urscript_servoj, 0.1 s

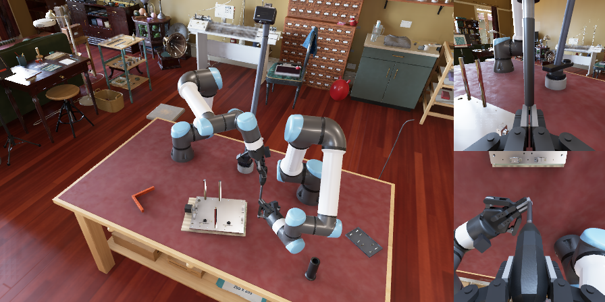R joints 48 18 75 103 73 -60, 345 211 335, -11 32 -94, -94 -34 -1, 32. L joints -16 24 115 52 56 2, 358 229 140, -64 -76 -6, -77 64 -1, 2. Camera 1371 488 1252, -72 -33 -61, -42 91 2
servoj([0.8464, 0.3170, 1.3102, 1.7963, 1.2734, -1.0453]) # right
rq_move(160) # right
servoj([-0.2799, 0.4180, 2.0108, 0.9127, 0.9798, 0.0332]) # left
rq_move(250) # left

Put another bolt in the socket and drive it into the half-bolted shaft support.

servoj([0.8471, 0.3174, 1.3119, 1.7989, 1.2753, -1.0446]) # right
rq_move(189) # right
servoj([-0.2801, 0.4203, 2.0102, 0.9103, 0.9795, 0.0304]) # left
rq_move(255) # left
